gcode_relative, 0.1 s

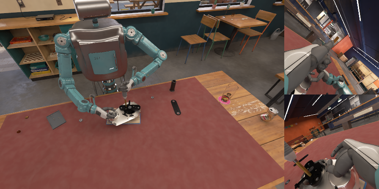R 510 13 103, -17 91 -39, 98 19 2, 4, tips 18 33 107, 18 61 108, 7 43 74. L 438 35 269, -8 -99 5, -100 8 -2, 0, tips 65 -95 79, 22 -36 70, 5 -34 67. Base. Camera 1103 17 850, -67 21 -71, 29 96 1

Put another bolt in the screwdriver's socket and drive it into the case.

T1 G91 G1 X0.0 Y0.0 Z0.0 A0.0 B0.0 C0.0 S4.1
